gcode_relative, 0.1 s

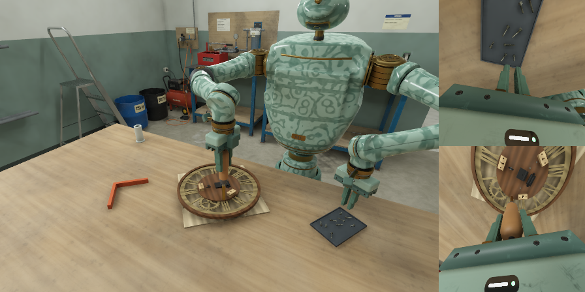R 576 -137 177, 0 0 -100, -99 15 0, 35. L 402 231 43, 0 0 -100, -50 -87 0, 12. Base. Camera 1099 160 578, -75 -45 -49, -51 86 -1

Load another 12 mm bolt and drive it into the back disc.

T1 G91 G1 X0.0 Y0.0 Z0.0 A0.0 B0.0 C0.0 S24.3
T2 G91 G1 X1.1 Y-0.5 Z-2.7
